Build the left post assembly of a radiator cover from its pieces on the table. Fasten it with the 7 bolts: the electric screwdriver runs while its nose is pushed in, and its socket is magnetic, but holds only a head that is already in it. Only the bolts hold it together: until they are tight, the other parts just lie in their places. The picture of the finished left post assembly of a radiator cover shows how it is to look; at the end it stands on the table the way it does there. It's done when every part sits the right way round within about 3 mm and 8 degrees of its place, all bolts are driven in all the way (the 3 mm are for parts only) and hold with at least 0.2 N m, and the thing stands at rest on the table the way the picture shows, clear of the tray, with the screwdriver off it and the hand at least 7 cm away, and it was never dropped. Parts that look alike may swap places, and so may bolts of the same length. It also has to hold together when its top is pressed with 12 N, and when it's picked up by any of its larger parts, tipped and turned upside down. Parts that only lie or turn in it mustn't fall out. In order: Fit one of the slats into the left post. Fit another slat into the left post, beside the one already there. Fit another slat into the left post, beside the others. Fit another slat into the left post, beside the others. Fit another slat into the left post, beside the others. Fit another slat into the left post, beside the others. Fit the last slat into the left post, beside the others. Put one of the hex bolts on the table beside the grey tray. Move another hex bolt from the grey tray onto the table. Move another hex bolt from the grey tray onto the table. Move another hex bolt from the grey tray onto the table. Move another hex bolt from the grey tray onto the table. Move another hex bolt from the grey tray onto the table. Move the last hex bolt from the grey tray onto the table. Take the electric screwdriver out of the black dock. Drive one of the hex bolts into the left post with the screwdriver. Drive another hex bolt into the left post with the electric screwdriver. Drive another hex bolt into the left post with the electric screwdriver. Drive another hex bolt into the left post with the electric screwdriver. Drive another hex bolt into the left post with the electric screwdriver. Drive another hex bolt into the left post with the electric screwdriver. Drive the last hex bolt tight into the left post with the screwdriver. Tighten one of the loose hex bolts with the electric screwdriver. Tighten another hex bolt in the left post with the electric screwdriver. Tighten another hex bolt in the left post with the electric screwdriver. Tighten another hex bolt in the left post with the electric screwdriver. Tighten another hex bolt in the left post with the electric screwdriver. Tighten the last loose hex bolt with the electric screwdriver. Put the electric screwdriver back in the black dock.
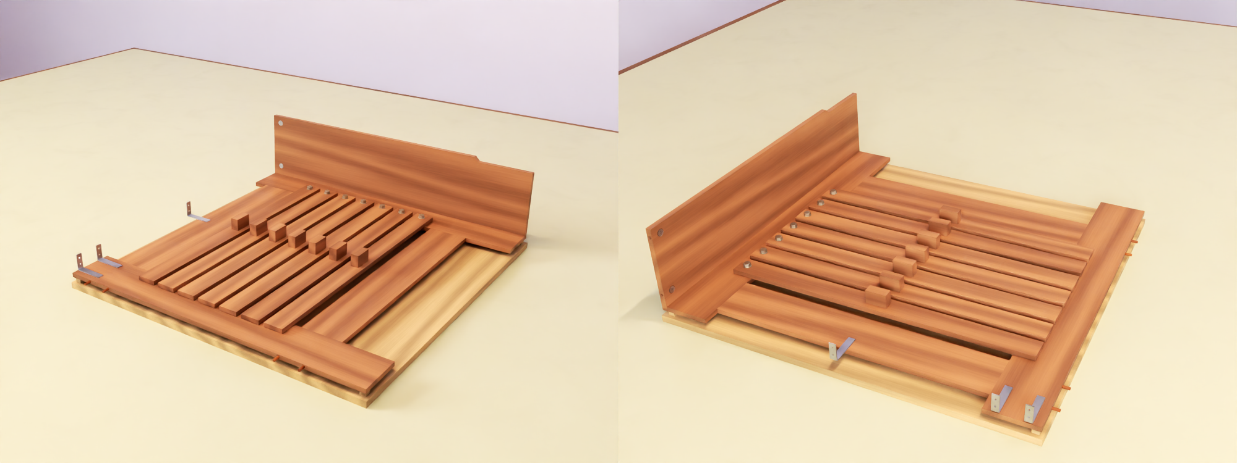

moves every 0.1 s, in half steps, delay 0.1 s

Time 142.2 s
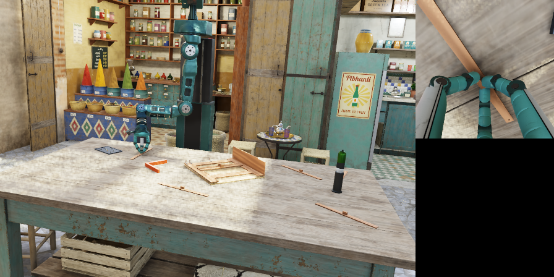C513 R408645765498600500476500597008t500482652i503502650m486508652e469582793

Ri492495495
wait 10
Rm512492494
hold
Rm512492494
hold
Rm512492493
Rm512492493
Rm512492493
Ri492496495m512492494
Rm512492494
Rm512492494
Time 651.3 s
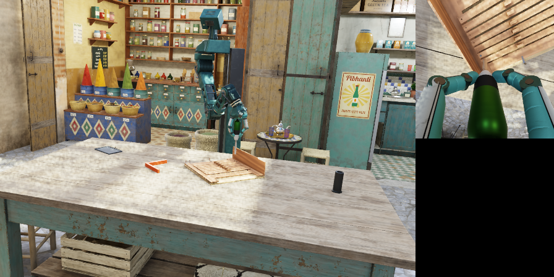C513 R542604726500600498412501548025t500481651i519511651m481511651e511585787

R402492470494504496500t502522488i462483473m536492478
R395498475494504496500t502522488i463484473m536492478
R392504478493504494500t502522488i463484473m536492478
R394508484492504495500t502522488i462483473m536492478
R397510487490504495500t502522488i462483473m536492478
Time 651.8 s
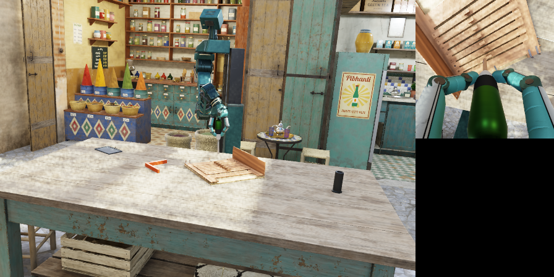C513 R514604719505600491414509551025t500481651i519511651m481511651e496587786

R399508493490504495500t502522488i462483473m536492478
R398508495489506498500t502522488i462484473m536492478
R396508500489506498500t502522488i462484473m536492478
R393506505486506497500t502522488i462484473m536492478
R393506512484508497500t502522488i462483473m536492478
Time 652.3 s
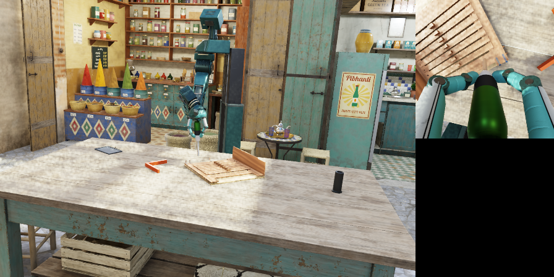C513 R489606718508598481417516553025t500481651i519511651m481511651e485589790

R394510518485508499500t502522488i462483473m536492478
R394512520484508502500t502522488i462484473m536492478
R393514522484508502500t502522488i463484473m536492478
R395514526482508502500t502522488i462484473m536492478
R397514532481508505500t502522488i462483473m536492478
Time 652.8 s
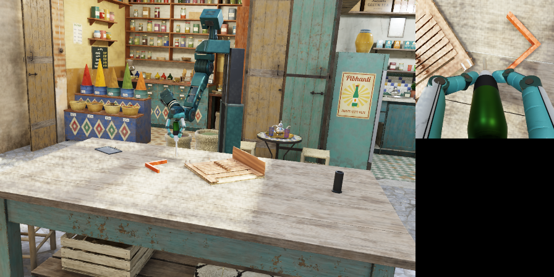C513 R457610723506593464422526556025t500481651i519511651m481511651e471593802

R401516539479508508500t502522488i462483473m536492478
R403520544480508510500t502522488i462484473m537492478
R409524553480508510500t502522488i463484473m537492478
R415526559478506510500t502522488i463484473m537492478
R422526567477504513500t502522488i462484473m537492478
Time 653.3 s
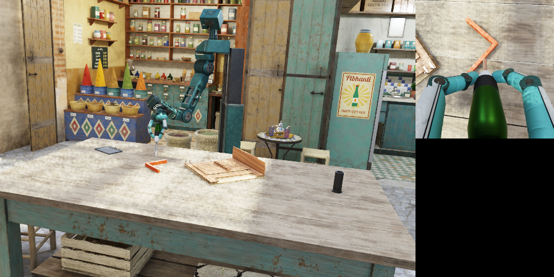C513 R431616735496584446423532555025t500481651i519511651m481511651e467598816

R431524572478504515500t502522488i462484473m537492478
R436524579476506515500t502522488i462484473m537492478
R442526585476510515500t502522488i462484473m537492478
R446528590476514515500t502522488i462484473m537492478
R449526592475518513500t502522488i462484473m537492478
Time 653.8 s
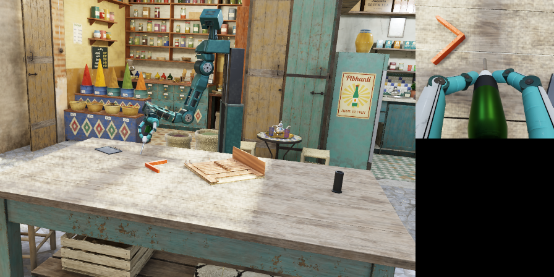C513 R414623756481568429423534554025t500481651i519511651m481511651e471603831

R450524595477524513500t502522488i462484473m537492478
R454520596481528511500t502522488i462484473m537492478
R459518596482532509500t502522488i462484473m537492478
R461520596484536508500t502522488i462484473m537492478
R468522591488536507500t502522489i462484473m537492478
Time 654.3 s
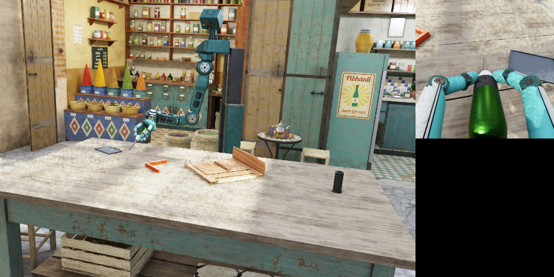C513 R401628782455550426436539566025t500481651i519511651m481511651e481605840

R473520583489534506500t502522489i462484473m537491478
R480518572491530503500t502522489i462484473m537491478
R484518561492524503500t502522488i462484473m537491477
R487520545496518501500t502522488i462484473m537491478
R491522522498512501500t502522488i462484473m537491478
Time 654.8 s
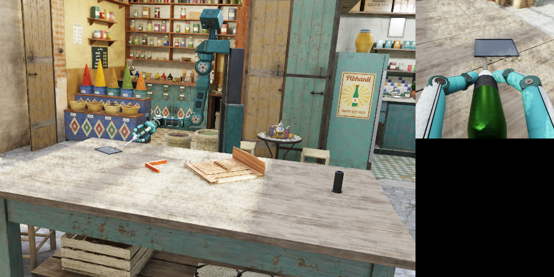C513 R395634801436542436452543576025t500481651i519511651m481511651e488606842

R496518508t502522488i462484473m537491478
R498508501501502502500t502522488i462484473m537491477
Rt502522488i462484473m537491477
Rt502522488i462484473m537491477
R502498499501500497500t502522488i462484473m537491477
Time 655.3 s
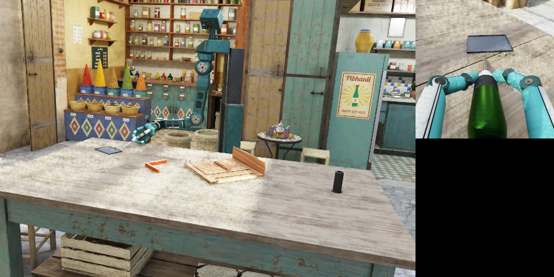C513 R394636802434542438454543578025t500481651i519511651m481511651e488606842

Rt502522488i462484473m537491477
Rt502522488i462484473m537491477
Rt502522488i462484473m537491477
R501498502t502522488i462484473m537491477
Rt502522488i462484473m537491477
Rt502522488i462484473m537491477
Rt502522488i462484473m537491477
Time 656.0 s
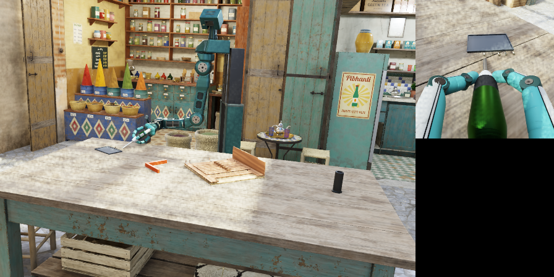C513 R394636802434543438454543578025t500481651i519511651m481511651e488606842

Rt502522488i462484473m537491477
Rt502522488i462484473m537491477
Rt502522488i462484473m537491477
Rt502522488i462484473m537491477
Rt502522488i462484473m537491477
Rt502522488i462484473m537491477
Rt502522488i462484473m537491477
Rt502522488i462484473m537491477
Rt502522488i462484473m537491477
Rt502522488i462484473m537491477
Rt502522488i462484473m537491477
Rt502522488i462484473m537491477
Rt502522488i462484473m537491477
Rt502522488i462484473m537491477
Rt502522488i462484473m537491477
Rt502522488i462484473m537491477
Rt502522488i462484473m537491477
Rt502522488i462484473m537491477
Rt502522488i462484473m537491477
Rt502522488i462484473m537491477
Rt502522488i462484473m537491477
Rt502522488i462484473m537491477
Rt502522488i462484473m537491477
R499498498t502522488i462484473m537491477
R494500496500498500500t502522488i462484473m537491477
R490500495500496500500t502522488i462484473m537491477
R490500495500496500500t502522488i462484473m537491477
R492502495500496500500t502522488i462484473m537491477
R492502495500496500500t502522488i462484473m537491477
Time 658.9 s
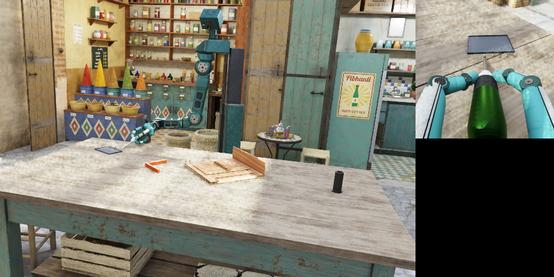C513 R392637800436542436452543576025t500481651i519511651m481511651e484606842

R492500496t502522488i462484473m537491477
R495500498t502522488i462485473m537491477
Rt502522488i462485473m537491477
R497498499t502522488i462484473m537491477
R497498499t502522488i462485473m537491477
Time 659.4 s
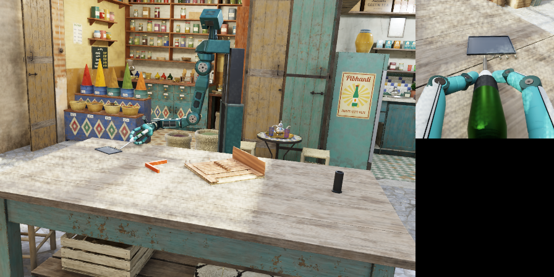C513 R390637800437542435451543576025t500481651i519511651m481511651e482606843

R497500497t502522488i462485473m537491477
R496500495t502522488i462485473m538491477
Rt502522488i462485473m538491476
R497498497t502522488i462485473m538491476
Rt502522488i462485473m538491476
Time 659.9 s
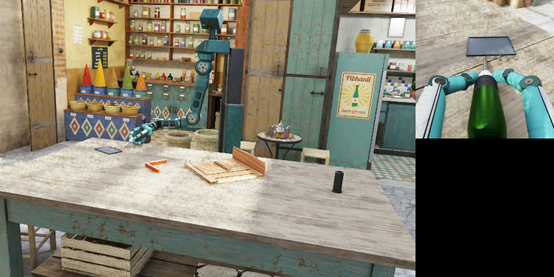C513 R389637799437542435451543576025t500481651i519511651m481511651e481605842

R499498498497500497500t502522488i462485473m538491476
R499498498493504492500t502522488i462485473m538491476
R497498499490508489500t502522488i462485474m538491477
R497496499489508487500t502522488i462485473m538491476
R499496498493504494500t502522488i462485473m538491476
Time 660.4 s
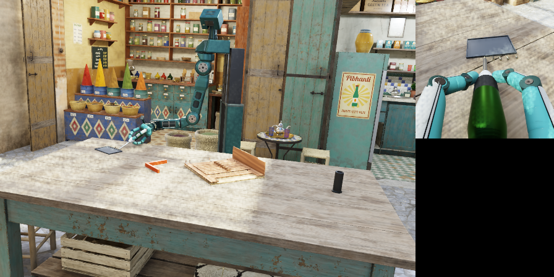C513 R389637798437543435457550575025t500481651i519511651m481511651e481605842

R499496498507496508500t502522488i462485473m538491476
R500498500518488519500t502522488i462485474m538491477
R500496500522484524500t502522488i462485473m538491476
R500498500518488519500t502522488i462485473m538491476
R499498498507496508500t502522488i462485473m538491476
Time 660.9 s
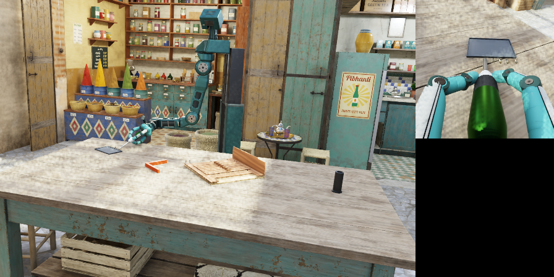C513 R389636798437542435446537576025t500481651i519511651m481511651e480605842

R499498498497502497500t502522488i462485473m538491476
R500498500490506489500t502522488i462485473m538491476
R501498502489508487500t502522488i462485473m538491476
Rt502522488i462485473m538491476
R503498503t502522488i462485473m538491476
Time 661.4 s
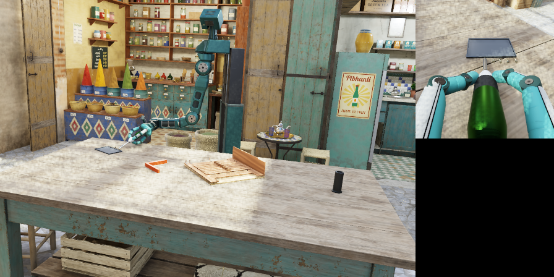C513 R389636798437542435451543576025t500481651i519511651m481511651e480605842

R509496507t502522488i462485473m538491476
R513496512t502522488i462485473m538491476
R514496514t502522488i462485473m538491476
R514496514t502522488i462485473m538491476
R511498513t502522488i462485473m538491476
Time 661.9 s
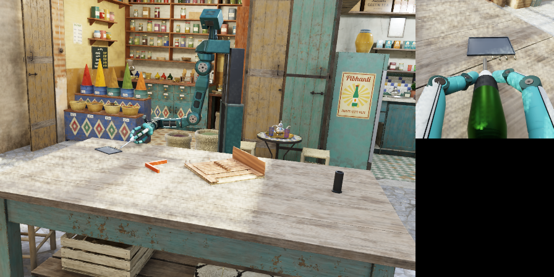C513 R392635801437542435451543576025t500481651i519511651m481511651e483606843

R508500510t502522488i462485473m538491476
Rt502522488i462485473m538491476
R503498501t502522488i462485473m538491476
Rt502522488i462485473m538491476
Rt502522488i462485474m538491476
Rt502522488i462485474m538491476
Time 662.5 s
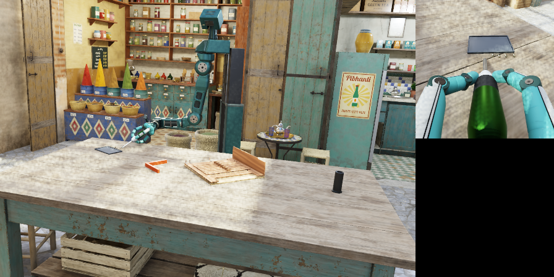C513 R393636802437542435451543576025t500481651i519511651m481511651e484606843

Rt502522488i462485473m538491476
Rt502522488i462485473m538491476
Rt502522488i462485473m538491476
Rt502522488i462485474m538491476
Rt502522488i462485474m538491476
Rt502522488i462485474m538491476
Rt502522488i462485473m538491476
Rt502522488i462485473m538491476
Rt502522488i462485474m538491476
Rt502522488i462485474m538491476
Rt502522488i462485474m538491476
Rt502522488i462485473m538490476
Rt502522488i462485474m538490476
Rt502522488i462485474m538490476
Rt502522488i462485474m538490476
Rt502522488i462485474m538490476
Rt502522488i462485474m538490476
Rt502522488i462485474m538490476
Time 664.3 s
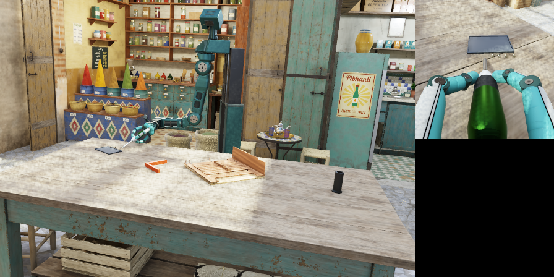C513 R393636802437542435451543576025t500481651i519511651m481511651e484606843

Rt502522488i462485474m538490476
Rt502522488i462485474m538490476
Rt502522488i462485474m538490476
Rt502522488i462485474m538490476
Rt502522488i462485474m538490476
Rt502522488i462485474m538490476
Rt502522488i462486474m538490476
Rt502522488i462486474m538490476
Rt502522488i462485474m538490476
Rt502522488i462485474m538490476
Rt502522488i462486474m538490476
Rt502522488i462486474m538490476
Rt502522488i462486474m538490476
Rt502522488i461486473m538490475
Rt502522488i461486473m538490475
Rt502522488i462486474m538490476
Rt502522488i462486474m538490475
Rt502522488i462486474m538490475
Rt502521488i462486474m538490476
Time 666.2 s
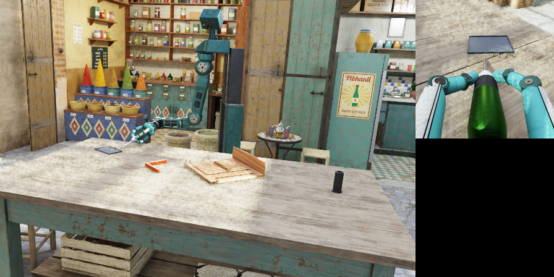C513 R393636802437542435451543576025t500481651i519511651m481511651e484606843

Rt502521488i462486474m538490476
Rt502522488i461486473m538490475
Rt502521488i461486473m538490475
Rt502521488i462486474m538490475
Rt502521488i462486474m538490475
Rt502521488i462486474m538490475
Rt502521488i461486473m538490475
Rt502521488i461486473m538490475
Rt502521488i462486474m538490475
Rt502521488i462486474m538490475
Rt502521488i462486474m539490475
Rt502521488i461486473m539490475
Rt502521489i461486474m539490475
R504492499500498500500t502521489i462486474m539490475
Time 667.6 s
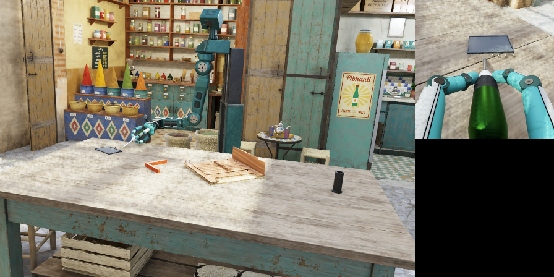C513 R393636802437542435451543576025t500481651i519511651m481511651e484606843

R506478493500496500500t502521489i462486474m539490475
R511468477503488497500t502521489i462486474m539490475
R516466451507480495500t502521489i462486474m539490475
R520466428509470495500t502521489i461486474m539490475
R526468416512464493500t502521489i461486474m539490475
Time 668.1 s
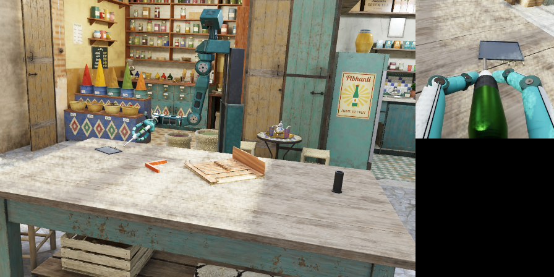C513 R396629794446546430444542571025t500481651i519511651m481511651e483606842

R530468408514462493500t502521489i461486474m539490475
R537470405516464492500t502521489i462486474m539490475
R543472403516466492500t502521489i462486474m539490475
R546472404519468493500t502521489i462486474m539490475
R548472405519470493500t502521489i462486474m539490475
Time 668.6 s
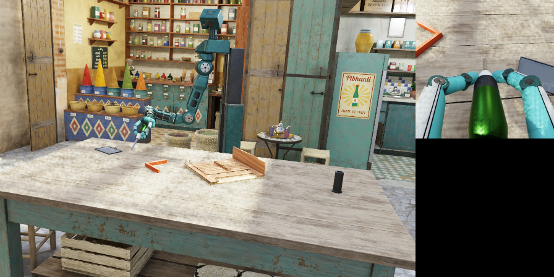C513 R406622769474560424425537555025t500481651i519511651m481511651e473604837

R550472409519474493500t502521489i462486474m539490475
R551476413516480492500t502521489i462486474m539490475
R552478415516484492500t502521489i462486474m539490475
R557480417517486494500t502521489i462486474m539490475
R562476420517486494500t502521489i462486474m539490475
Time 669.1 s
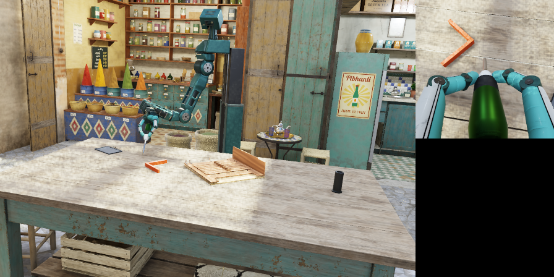C513 R422616742495575434417534545025t500481651i519511651m481511651e464598822

R570472423518488496500t502521489i462486474m539490475
R575472427516490498500t502521489i462486474m539490475
R583474435517490500500t502521489i462486474m539490475
R589476441520488501500t502521489i462486474m539490475
R595478450523486504500t502521489i462486474m539490475
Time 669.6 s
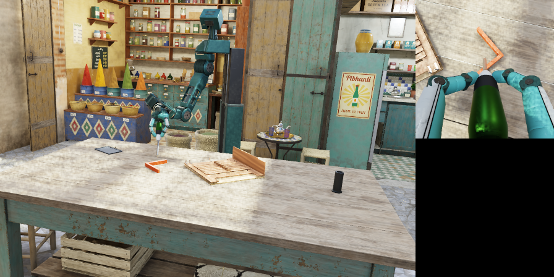C513 R444610724502585448413527541025t500481651i519511651m481511651e466594806

R596482460524488506500t502521489i462486474m539490475
R599484468524490506500t502521489i462486474m539490475
R601486473524490506500t502521488i462486474m539490474
R602488477522492507500t502521488i462486474m539490474
R604488481519494506500t502521488i462487474m539490474
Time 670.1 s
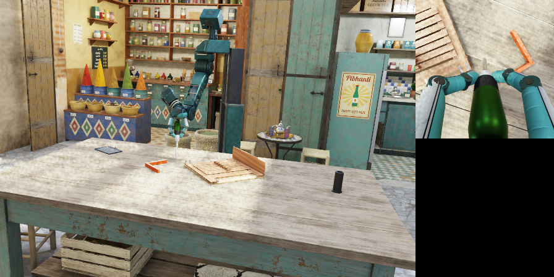C513 R470607715501595469408513537025t500481651i519511651m482511651e475589792

R604488487518496504500t502521489i462487475m539490475
R606488493516496503500t502521489i462487475m539490475
R608486498513498501500t502521489i461486474m539490475
R607486501513500500500t502521489i461486474m539490475
R605486502511500500500t502521488i462487474m539490474
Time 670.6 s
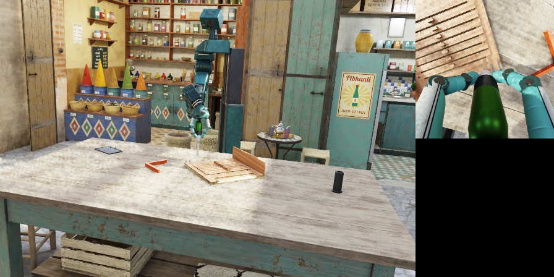C513 R499605714499599484407505536025t500481651i519511651m482511651e489585784

R607488501511500500500t502521489i462487475m539490475
R608490503510500498500t502521489i462487475m539490475
R602492509510500498500t502521489i461486474m539490475
R600496516510500498500t502521489i461486474m539490475
R601500518508502499500t502521488i462487474m539490474
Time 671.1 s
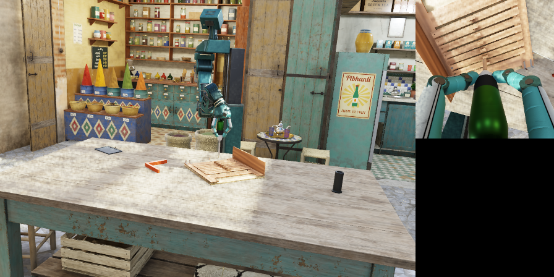C513 R525603715498600493407501537025t500481651i519511651m482511651e501582781

R598502523506502498500t502521489i462487475m539490475
R591506526506502498500t502521489i462487475m539490475
R573512524506500498500t502521489i461487474m539490475
R554520520504500499500t502521489i461486474m539490475
R533526513502500499500t502521489i462487474m539490474
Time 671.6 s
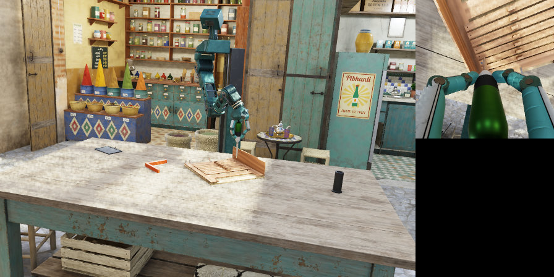C513 R549606722499600500408500538025t500481651i519511651m482511651e515581783

R517528506502500499500t502521489i462487475m539490475
R504522500t502521488i462487474m539490474
Rt502521489i461487474m539490475
Rt502521489i461487474m539490474
R501496502t502521489i462487474m539490474
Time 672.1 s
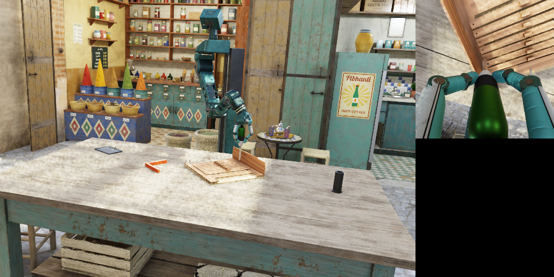C513 R551611722499600501408499538025t500481651i519511651m482511651e515582785

Rt502521489i462487475m539490475
Rt502521489i462487475m539490475
Rt502521489i461487474m539490475
Rt502521489i461487474m539490475
Rt502521489i462487474m539490474
Rt502521489i462487475m539490475
Rt502521489i462487475m539490475
Rt502521489i461487474m539490474
Rt502521489i461487474m539490474
Rt502521489i462487474m539490474
Rt502521489i462487475m539490475
Rt502521489i462487475m539490475
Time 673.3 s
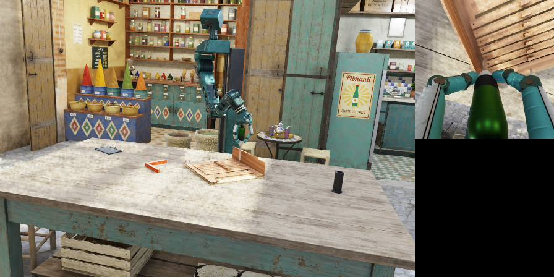C513 R552611722500600500408499538025t500481651i519511651m482511651e515582785

Rt502521489i461487474m539490474
Rt502521489i461487474m539490474
Rt502521489i462487474m539490474
Rt502521489i462487475m539490475
Rt502521489i462487475m539490475
Rt502521489i461487474m539490474
Rt502521489i461487474m539490474
Rt502521489i462487474m539490474
Rt502521489i462487475m539490475
Rt502521489i462487474m539490474
Rt502521489i461487474m539490474
Rt502521489i461487474m539490474
Rt502521489i462487474m539490474
Rt502521489i462487475m539490475
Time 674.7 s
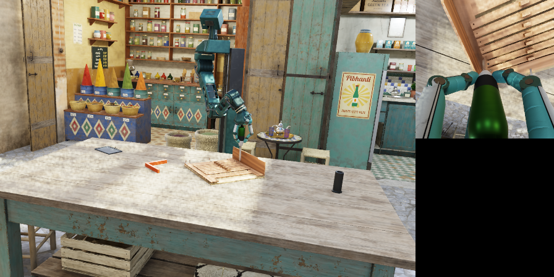C513 R552611722500600500408499538025t500481651i519511651m482511651e515582785

Rt502521489i462487474m539490474
Rt502521489i461487474m539490474
R498502501499500503500t502521489i461487474m539490474
R498506501497500503500t502521489i462487474m539490474
R498508501t502521489i462487475m539490475
R500506500t502521489i462487474m539490474
R501504502t502521489i461487474m539490474
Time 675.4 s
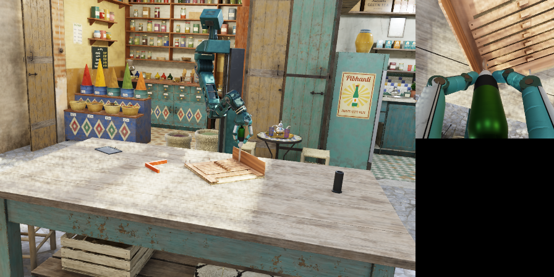C513 R551613722498600499408499538025t500481651i519511651m482511651e515583786

Rt502521489i461487474m539490474
R499500503t502521489i462487474m539490474
Rt502521489i462487474m539490474
R500500500t502521489i462487474m539490474
Rt502521489i461487474m539490474
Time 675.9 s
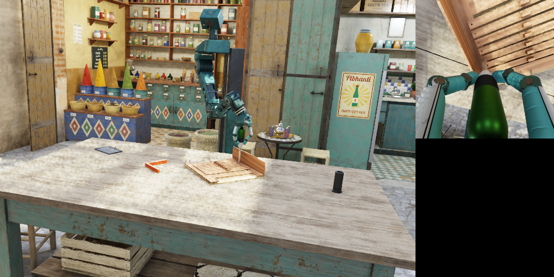C513 R551614723498600499408499538025t500481651i519511651m482511651e515584786

R500498500t502521489i461487474m539490474
Rt502521489i462487474m539490474
Rt502521489i462487474m539490474
Rt502521489i462487474m539490474
Rt502521489i461487474m539490474
Rt502521489i461487474m539490474
Rt502521489i462487474m539490474
Rt502521489i462487474m539490474
Rt502521489i462487474m539490474
Rt502521489i461487474m539490474
Rt502521489i461487474m539490474
Rt502521489i462487474m539490474
Rt502521489i462487474m539490474
Rt502521489i462487474m539490474
Rt502521489i461487474m539490474
Rt502521489i461487474m539490474
Rt502521489i462487474m539490474
Rt502521489i462487474m539490474
Rt502521489i461487474m539490474
Rt502521489i461487474m539490474
Rt502521489i461487474m539490474
Rt502521489i462487474m539490474
Rt502521489i462487474m539490474
R500498500t502521489i461487474m539490474
R500500500t502521489i461487474m539490474
R500500500t502521489i461487474m539489474
R500502500t502521489i462487474m539489474
R500502500t502521489i462487474m539489474
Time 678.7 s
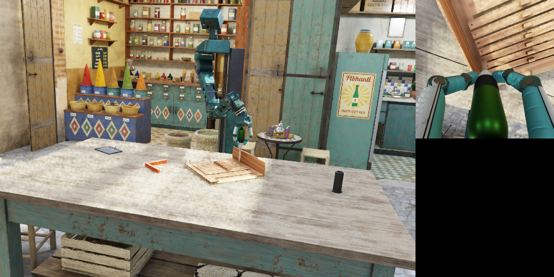C513 R551614722498600499408499538025t500481651i519511651m482511651e515584786

R501504502t502521489i461487474m539489474
Rt502521489i461487474m539489474
Rt502521489i462487474m539489474
Rt502521489i462487474m539489474
Rt502521489i461487474m539489474
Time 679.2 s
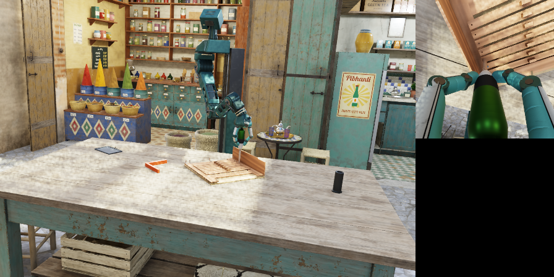C513 R551615722498600499408499538025t500481651i519511651m482511651e515584786

Rt502521489i461487474m539489474
Rt502521489i462487474m539489474
Rt501521489i462487475m539489474
Rt501521489i461487474m539489474
Rt501521489i461487474m539489474
Rt501521489i461487474m539489474
Rt501521489i462487475m539489474
Rt501521489i462487475m539489474
Rt501521489i461487474m539489474
Rt501521489i461487474m539489474
Rt501521489i461487474m539489474
Rt501521489i462487475m539489474
Rt501521489i462487475m539489474
Rt501521489i461487474m539489474
Rt501521489i461487474m539489474
Rt501521489i461487474m539489474
Rt501521489i462487475m539489474
Rt501521489i462487475m539489474
Rt501521489i461487474m539489474
Rt501521489i461487474m539489474
Rt501521489i461487474m539489474
Rt501521489i462487475m539489474
R498500501t501521489i462487475m539489474
R499500503t501521489i461487474m539489474
R497500503t501521489i461487474m539489474
R499500503t501521489i461487474m539489474
Rt501521489i462487475m539489474
Rt501521489i462487475m539489474
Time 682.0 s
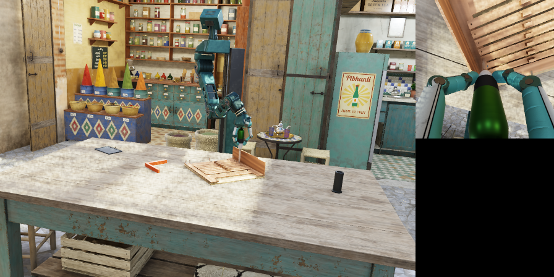C513 R551615723498600499408499538025t500481651i519511651m482511651e515584787

Rt501521489i461487474m539489474
Rt501521489i461487474m539489474
Rt501521489i461487474m539489474
Rt501521489i462487475m539489474
Rt501521489i462487475m539489474
Rt501521489i461487474m539489474
Rt501521489i461487474m539489474
Rt501521489i461487474m539489474
Rt501521489i461487475m539489474
Rt501521489i462487475m539489474
Rt501521489i461487474m539489474
Rt501521489i461487474m539489474
Rt501521489i461487474m539489474
Rt501521489i461487475m539489474
Rt501521489i461488475m539489474
Rt501521489i461487474m539489474
Rt501521489i461487474m539489474
Rt501521489i461487474m539489474
Rt501521489i461488475m539489474
Rt501521489i461488475m539489474
Rt501521489i461487474m539489473
Rt501521489i461487474m539489474
R500504500t501521489i461487474m539489473
R500506500t501521489i461488475m539489474
R500510500t501521489i462488475m539489474
R498512501t501521489i461488475m539489474
R498512501t501521489i461487474m539489474
R498512501t501521489i461487474m539489474
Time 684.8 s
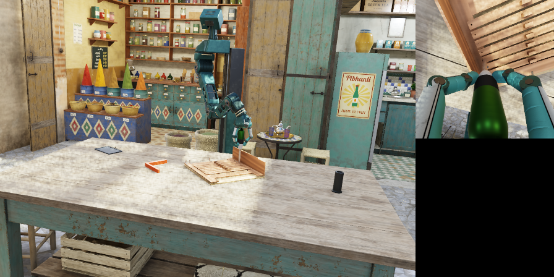C513 R551616723498600498408499538025t500481651i519511651m482511651e515584787

R498514501t501521489i461488475m539489474
Rt501521489i462488475m539489474
Rt501521489i462488475m539489474
Rt501521489i461488475m539489474
Rt501521489i461488474m539489474
